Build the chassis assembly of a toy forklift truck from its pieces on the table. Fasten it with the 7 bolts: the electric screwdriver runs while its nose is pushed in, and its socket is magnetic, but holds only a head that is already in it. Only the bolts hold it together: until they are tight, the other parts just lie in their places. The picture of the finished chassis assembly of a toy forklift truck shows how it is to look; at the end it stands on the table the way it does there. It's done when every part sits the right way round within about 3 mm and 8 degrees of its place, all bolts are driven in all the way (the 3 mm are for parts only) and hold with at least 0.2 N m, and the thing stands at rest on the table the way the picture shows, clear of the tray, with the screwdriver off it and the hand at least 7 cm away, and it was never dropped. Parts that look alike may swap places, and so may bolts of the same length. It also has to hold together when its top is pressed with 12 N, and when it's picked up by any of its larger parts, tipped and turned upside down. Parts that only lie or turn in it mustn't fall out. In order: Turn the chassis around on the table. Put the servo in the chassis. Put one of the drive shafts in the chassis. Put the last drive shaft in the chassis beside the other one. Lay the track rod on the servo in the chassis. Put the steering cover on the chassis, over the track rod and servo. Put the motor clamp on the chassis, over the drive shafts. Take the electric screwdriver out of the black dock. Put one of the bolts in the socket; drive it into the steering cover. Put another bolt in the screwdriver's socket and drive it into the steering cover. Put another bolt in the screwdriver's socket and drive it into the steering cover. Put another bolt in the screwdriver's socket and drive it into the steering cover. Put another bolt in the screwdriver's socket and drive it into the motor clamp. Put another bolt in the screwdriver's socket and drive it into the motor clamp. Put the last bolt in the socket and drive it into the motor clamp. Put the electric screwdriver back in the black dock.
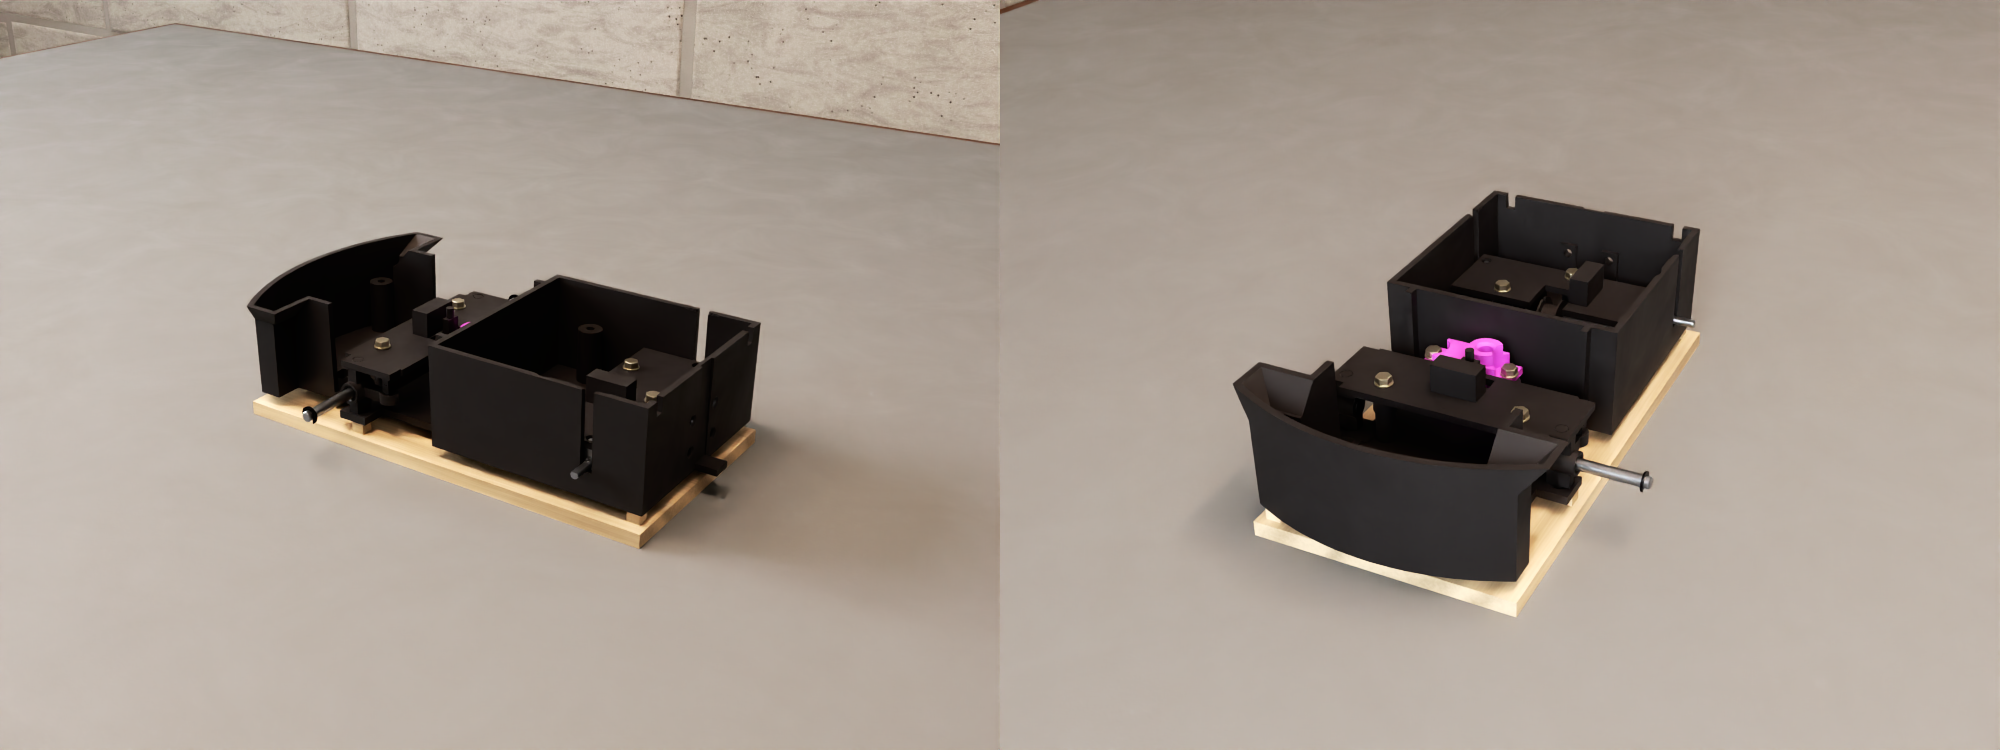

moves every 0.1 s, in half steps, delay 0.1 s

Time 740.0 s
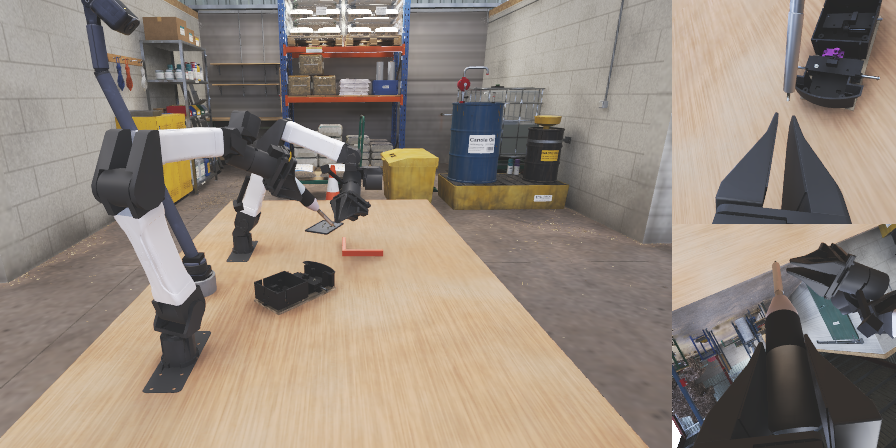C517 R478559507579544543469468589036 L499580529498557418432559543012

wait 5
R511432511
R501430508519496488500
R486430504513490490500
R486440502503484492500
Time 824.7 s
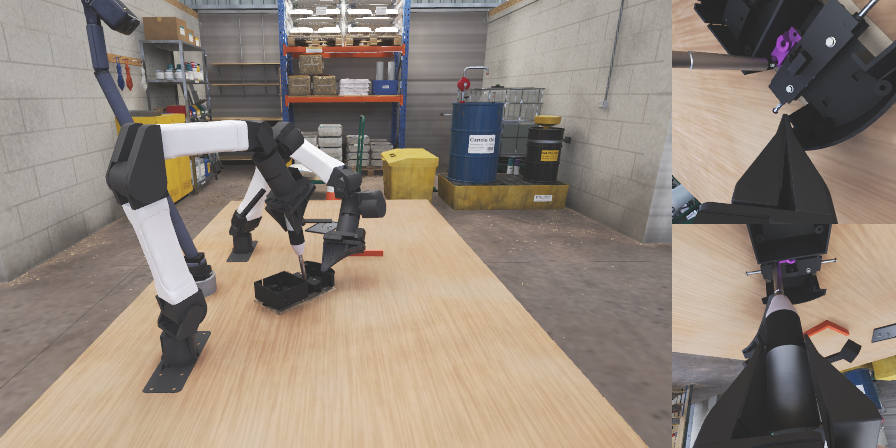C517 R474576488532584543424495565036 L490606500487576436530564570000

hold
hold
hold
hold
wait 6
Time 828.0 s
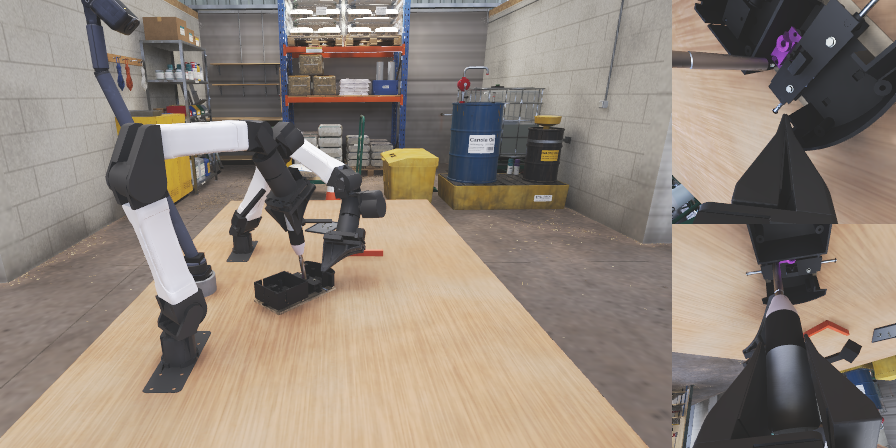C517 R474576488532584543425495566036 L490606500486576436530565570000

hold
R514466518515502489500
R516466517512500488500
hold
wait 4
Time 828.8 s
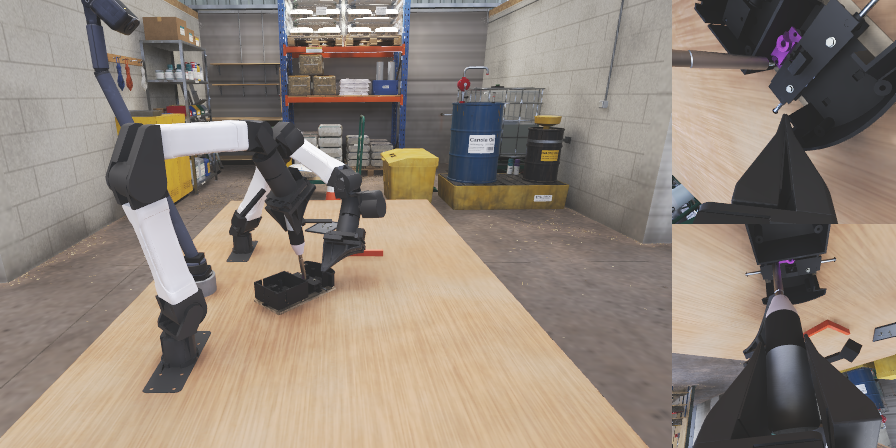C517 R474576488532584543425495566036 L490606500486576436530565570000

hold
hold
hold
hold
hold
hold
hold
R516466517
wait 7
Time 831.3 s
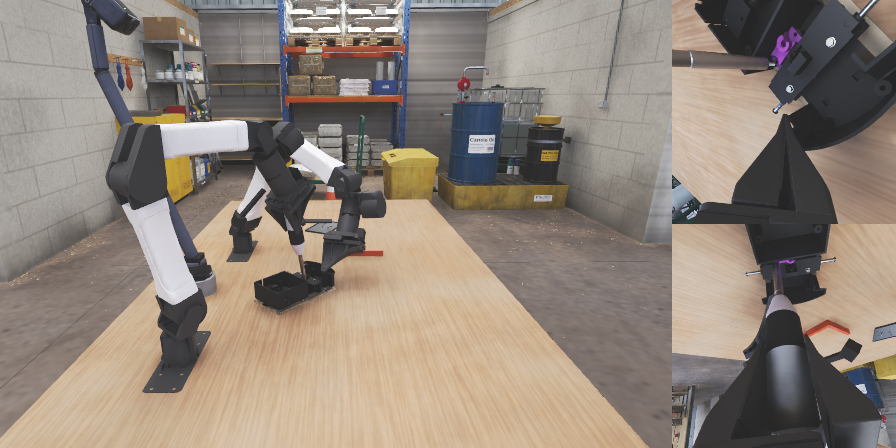C517 R474576488532584543425495566036 L490606500486576436530565570000

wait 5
R517470519
R518480521509500492500
R518490521507500495500
R515498515501500497500
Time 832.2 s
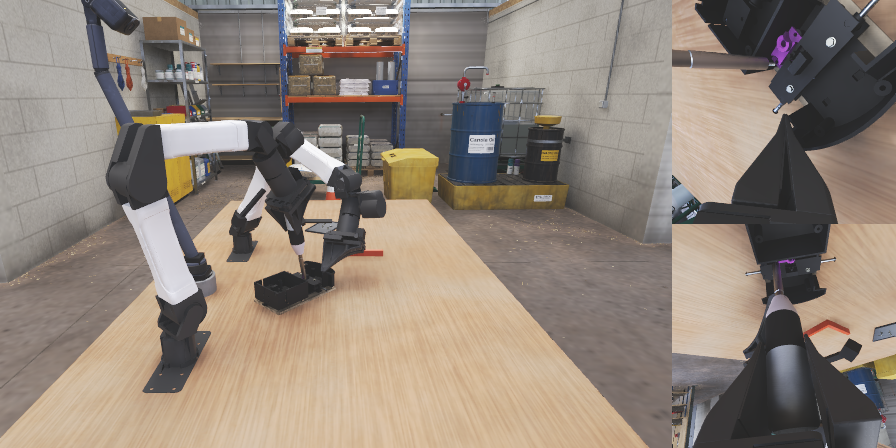C517 R474576488532584543425495566036 L490606500486576436530565570000

R507504510499500503500
R494504502497498508500
R483500496498498510500
R479498492498498512500
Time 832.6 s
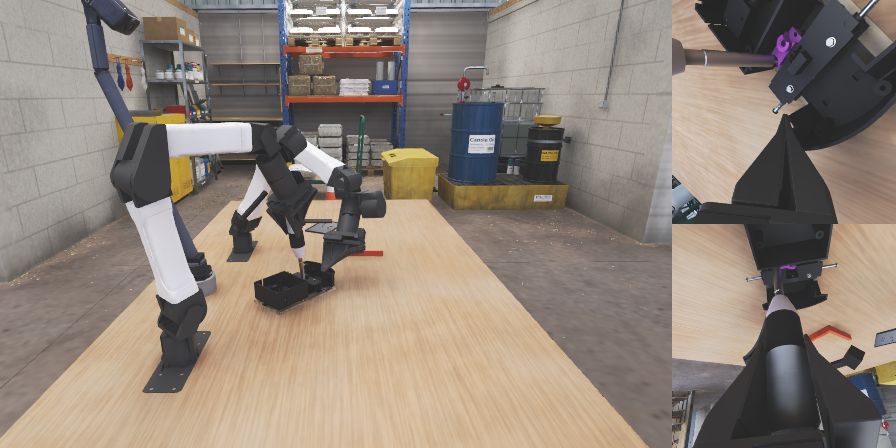C517 R474579488530586541425495566036 L490606500486576436530565570000

R476498489497498512500
R472500486495498515500
R469500483494498516500
hold
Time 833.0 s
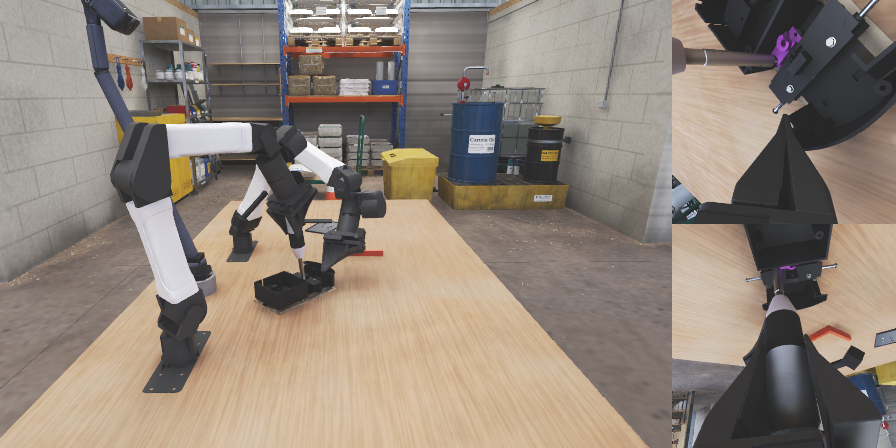C517 R474579488530586541425495566036 L490606500486575436530565570000

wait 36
R471502482
R472506479487498516500
R474508479483498516500
R478508483481496517500
R481508486480496515500
R485506485479496513500
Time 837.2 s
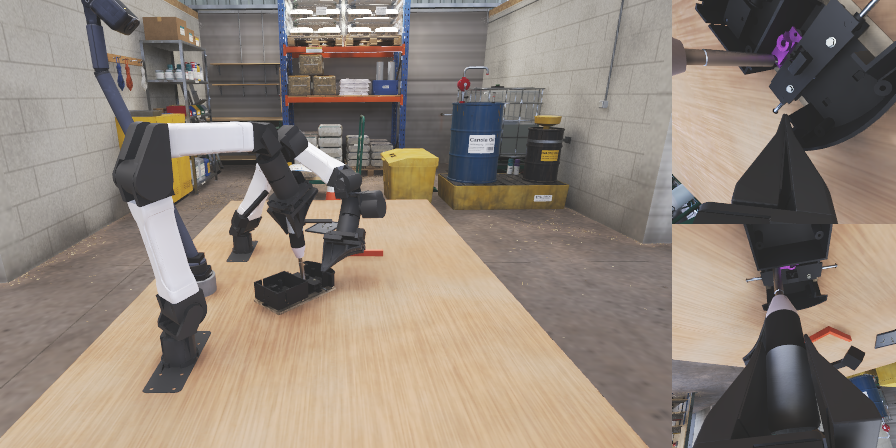C517 R475579489529587540425495566036 L490606500486575436530565570000

R486504487
R489504489481496510500
R492504492481496510500
R496502495
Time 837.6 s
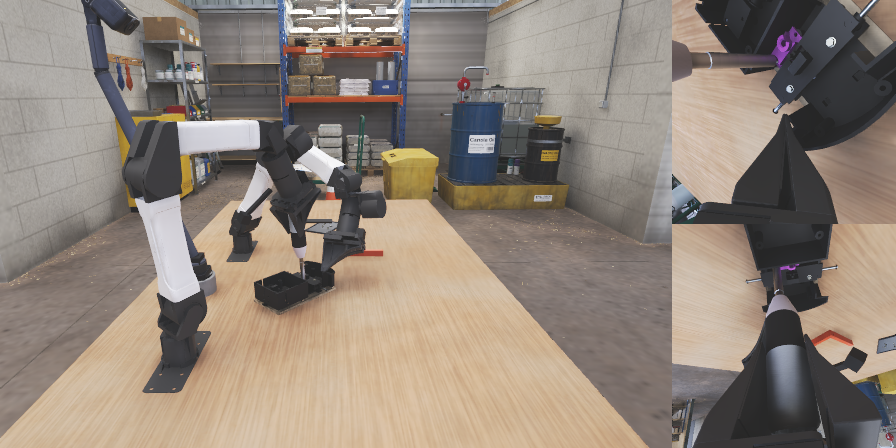C517 R476579490527589537425495566036 L490606500486575436530565570000

R498502496482496510500
R499500498
R502502499483496507500
R504504500485496506500
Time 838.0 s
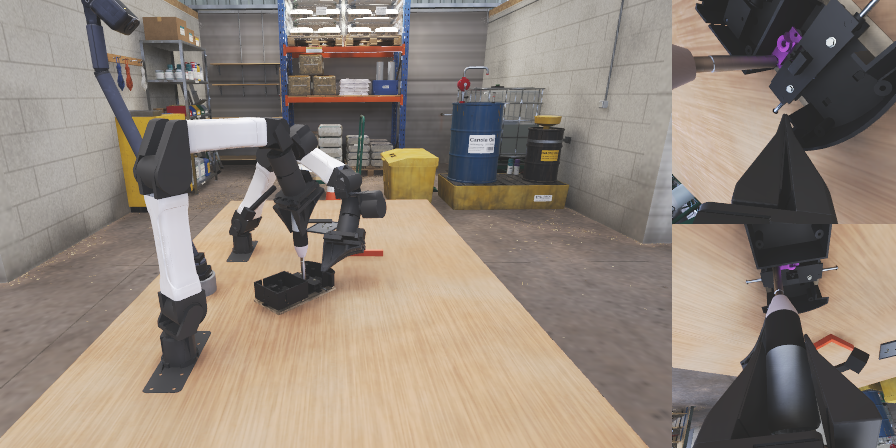C517 R477578491524591533425495566036 L490606500486575436530565570000

R502508499483496507500
R498516494482496508500
R493524488479496511500
R487532479477496512500
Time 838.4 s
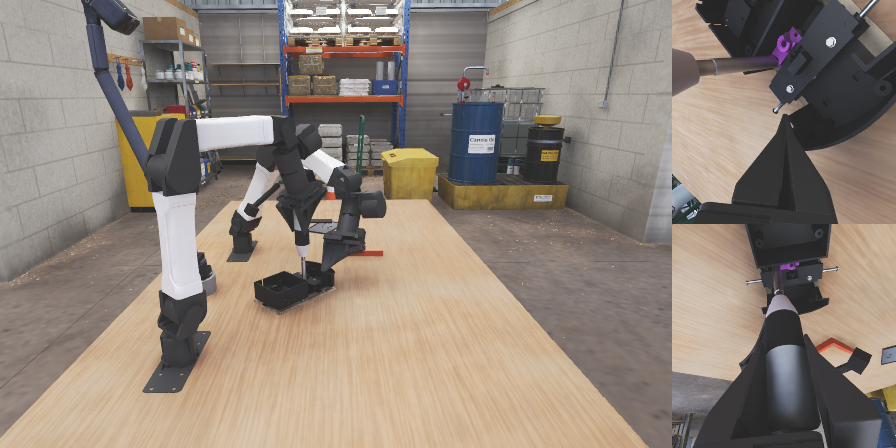C517 R478578492522593531425496566036 L490606500486575436530565570000

R479544472474496515500
R470558461467496520500
R465568454464496524500
R465568454
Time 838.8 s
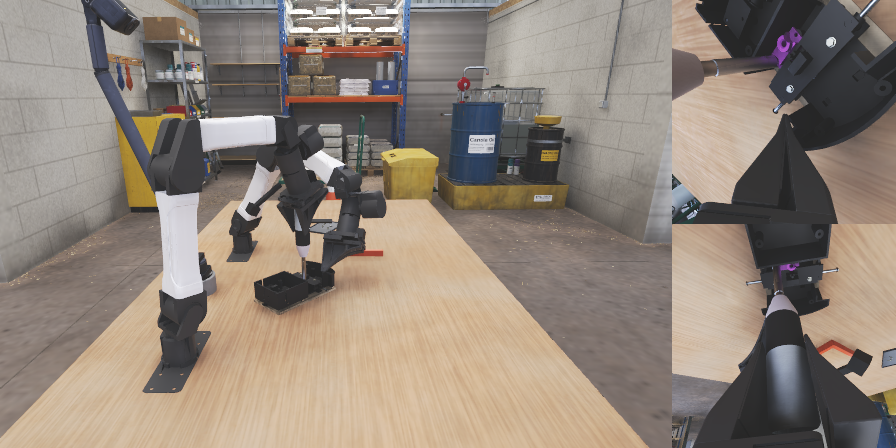C517 R478579493521593530425496566036 L490606500486575436530565570000

R466566456468496522500
R468560459471496519500
R470558461473496518500
hold
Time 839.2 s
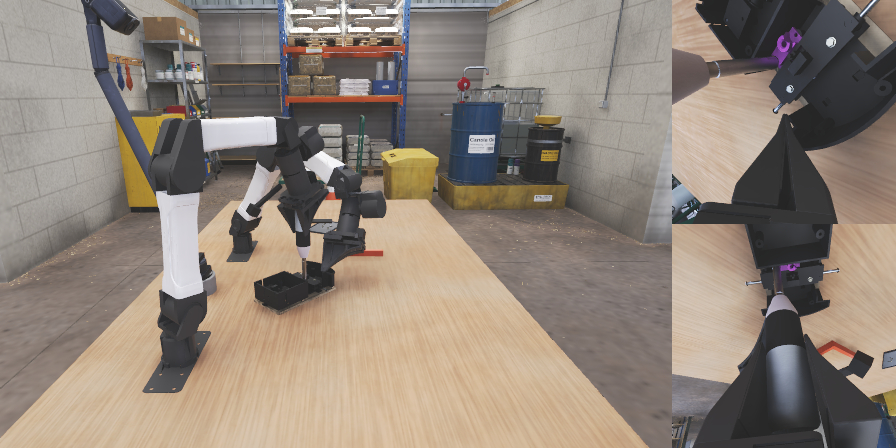C517 R478579493521593529425496566036 L490606500486575436530565570000

R470556461
R470556461473496518500
R470554461
hold
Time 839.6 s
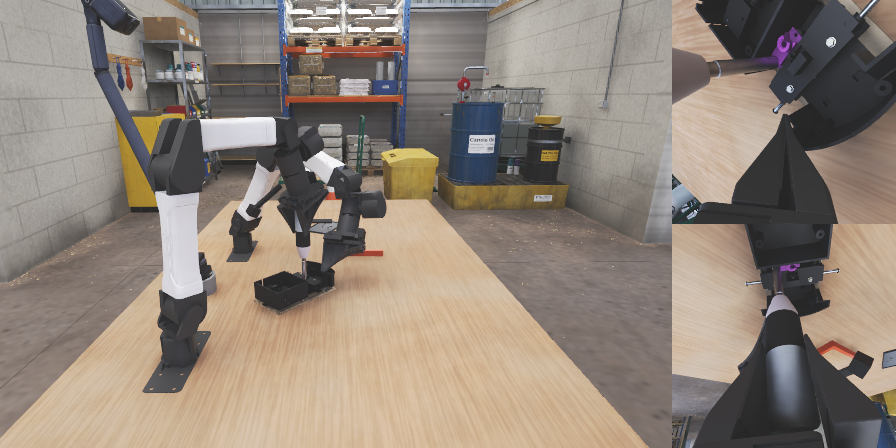C517 R478580493521593529425496566036 L490606500486575436530565570000

R469552459
R469550459475496517500
hold
R469548459
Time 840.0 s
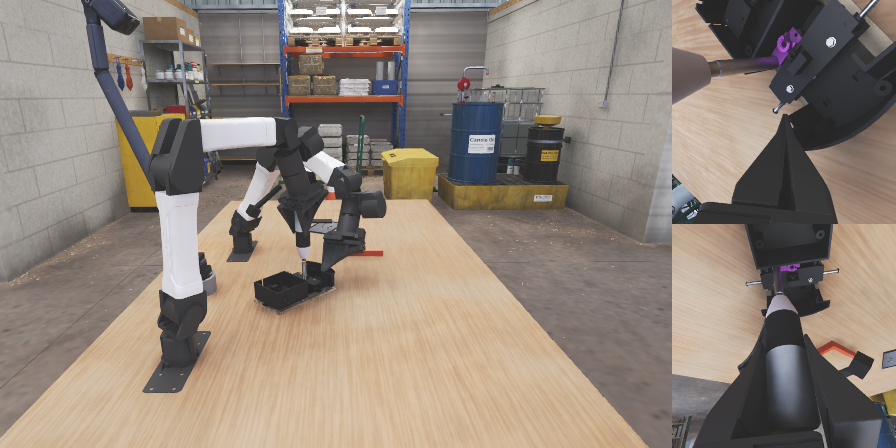C517 R478580493521593530425496566036 L490606500486575436530565570000

R469548459
R469548457474496515500
hold
hold
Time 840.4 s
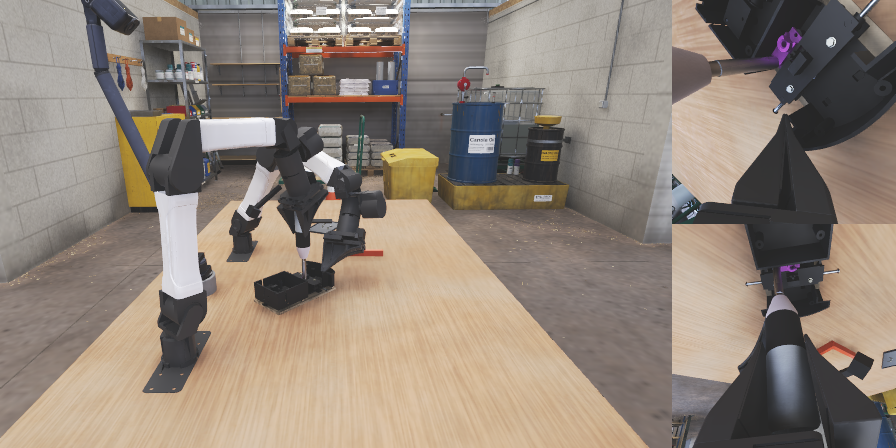C517 R478580493521593530425496566036 L490606500486575436530565570000

R469548457
hold
hold
R469548457
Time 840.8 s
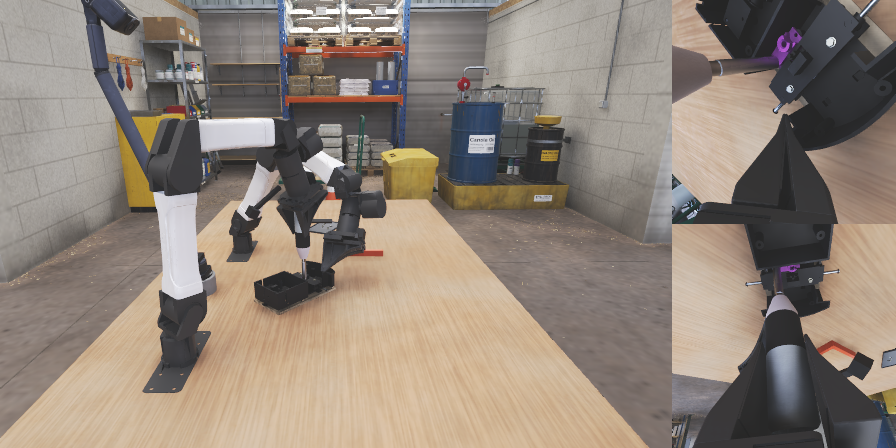C517 R478580493522593530424496565036 L490606500486575436530565570000

hold
R469548457
hold
R470550456
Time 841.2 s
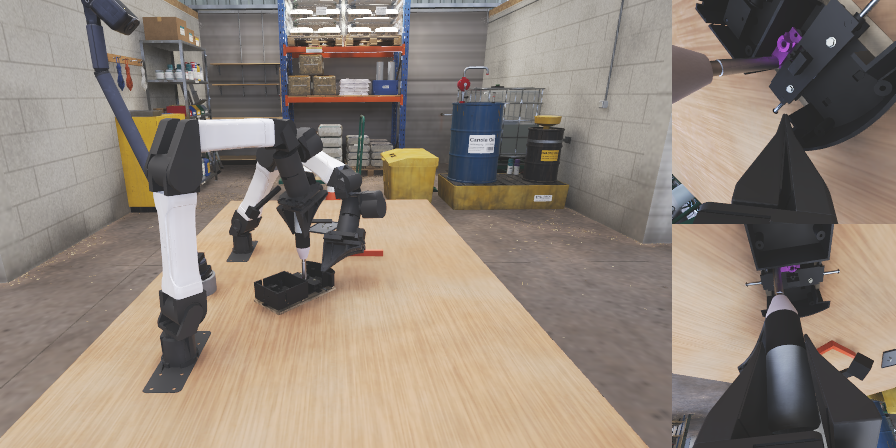C517 R478580493522593530424496565036 L490606500486575436530565570000

R470550456473498518500
hold
hold
hold
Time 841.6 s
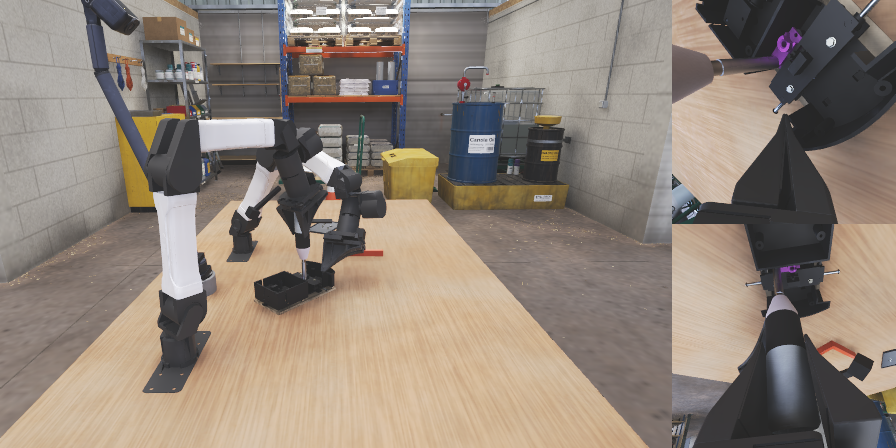C517 R478580492522593530424496565036 L490606500486575436530565570000

hold
hold
R470548456473498518500
hold
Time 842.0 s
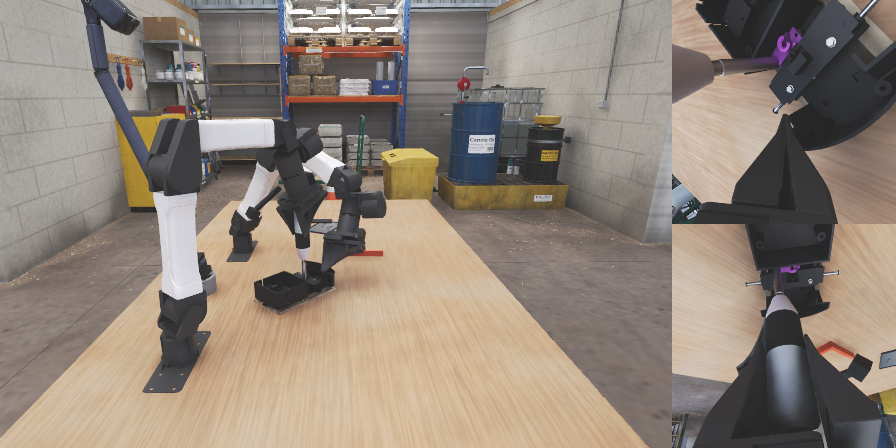C517 R478580492521593530424497564036 L490606500486575436530565570000

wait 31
R474538465478500514500
R486512482490500507500
R496490495498500501500
R500482500499500498500
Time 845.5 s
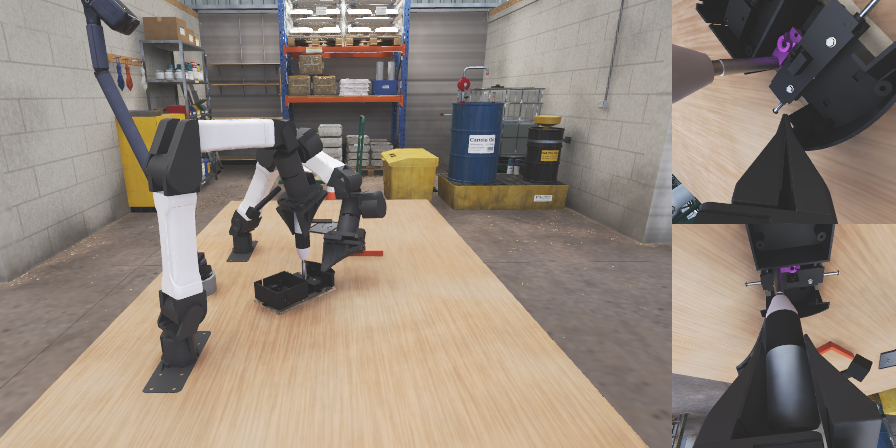C517 R478580493521593531423496564036 L490606500486575436530565570000

R503476501501500497500
R499474498499500498500
R499464498
R502450499
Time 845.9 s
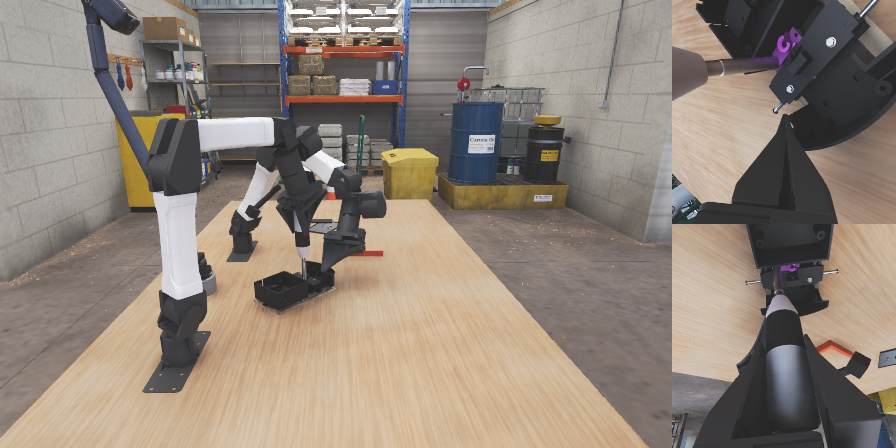C517 R478579493521593531424496564036 L490606500486575436530565570000

R503440501503500497500
R505438502504500494500
R509450505504500494500
R507468506
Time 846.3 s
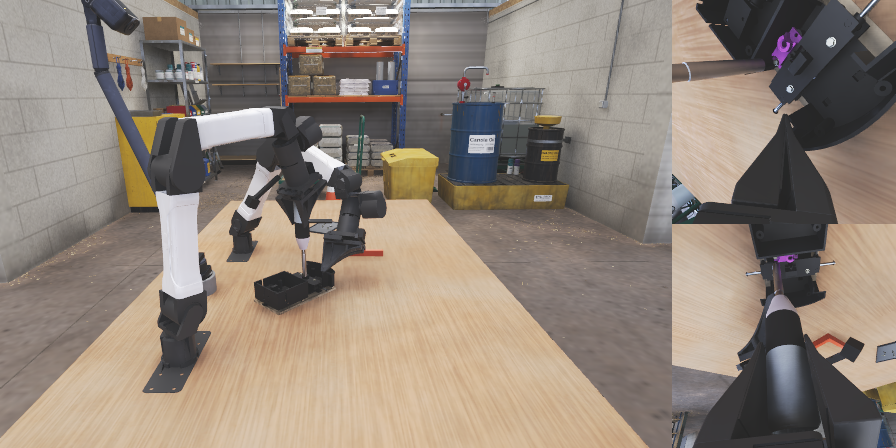C517 R478572493522592532424496564036 L490606500486575436530565570000

hold
hold
hold
R509484507504500494500
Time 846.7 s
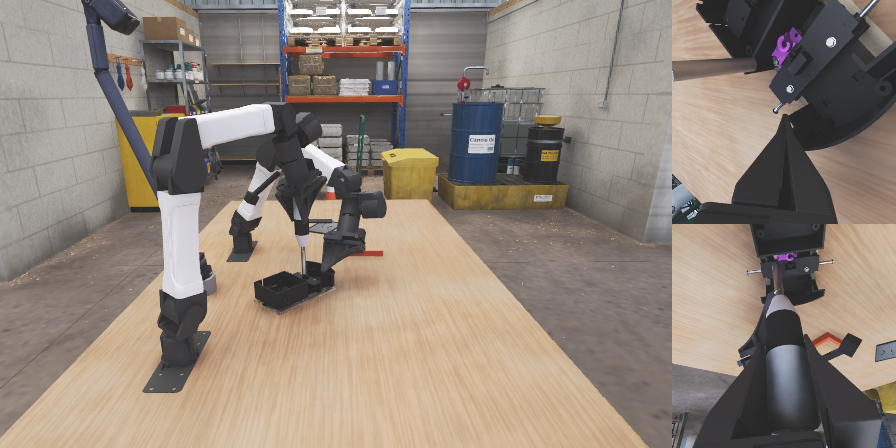C517 R478572493521593531424496564036 L490606500486575436530565570000

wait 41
L502586536528500499500
L504554529522500500500
L503518523513500499500
L500490515506500498500
L497468512503500497500
L494460518505502496500
R510480509505500491500 L496456526509502496500
R516468513509498485500 L503456532512502497500
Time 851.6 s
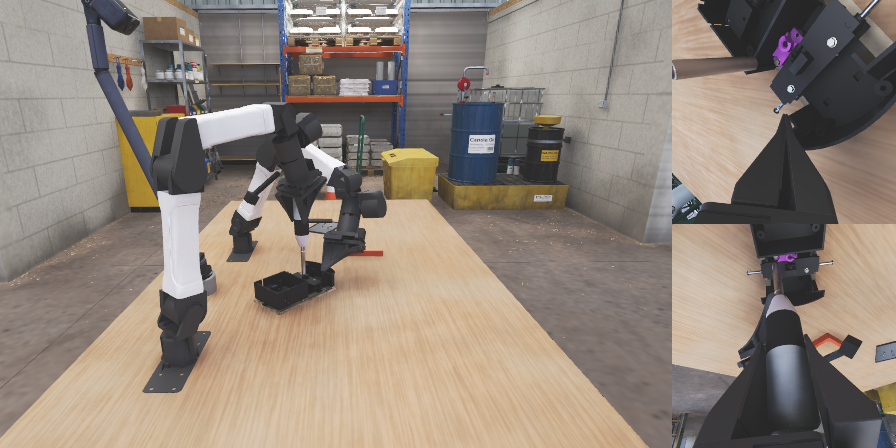C517 R478571492521593531424496564036 L490604500485575435529566570000

R523456518512494477500 L513458531514502496500
R532442523515492470500 L523464529512500497500
R536430528520488461500 L531474532514500496500
R537426536522482454500 L547474545515498494500
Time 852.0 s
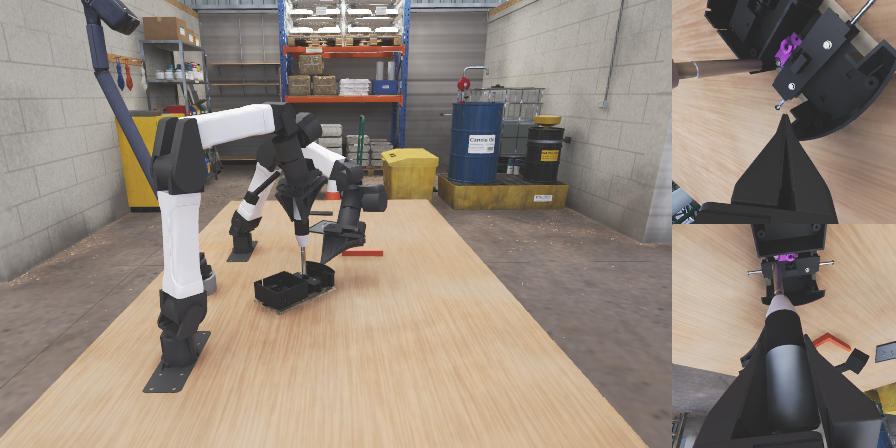C517 R478571492522593531423497564036 L491600502485577438530563571000

R535426542523476447500 L566472559518498490500
R533420547524472440500 L585470577519496488500
R532416549526470434500 L593470591521496487500
R529420548526470433500 L586476605523496488500
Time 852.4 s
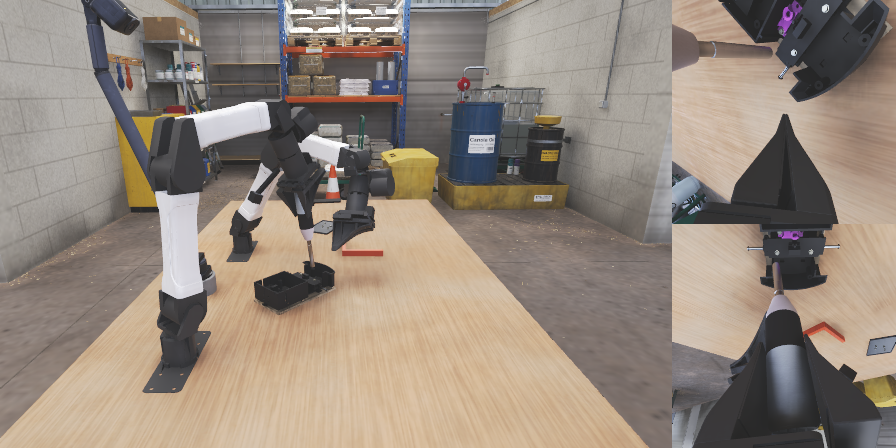C517 R480568496530588536418504557036 L500592506492579439533560573000

R529420548525472431500 L576484613525496492500
R530418550527472430500 L564494621525496494500
R531412552529474429500 L560500627525496494500
R532404554530476428500 L559504634527498493500
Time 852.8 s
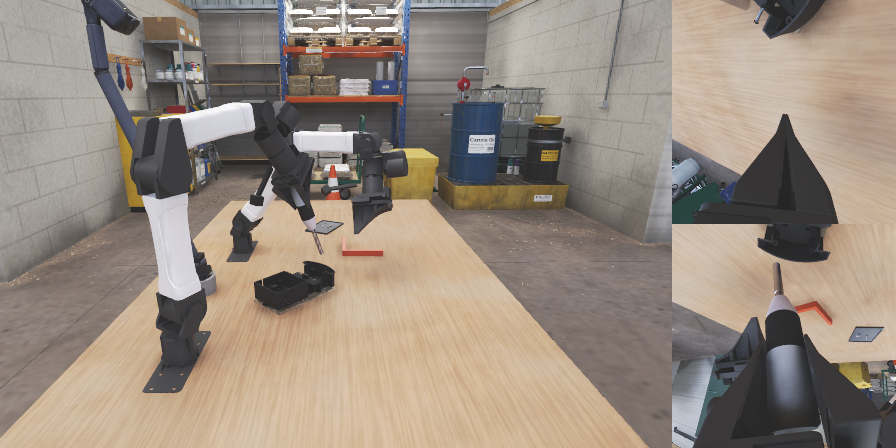C517 R479564501541578547412521543036 L516585522505583444536551578000

R529398553532478428500 L561506639526498489507
R526394552534478427500 L558512643526498489500
R518396547536480426500 L549520646527498491506
R510402539534482431500 L527524651528496499500
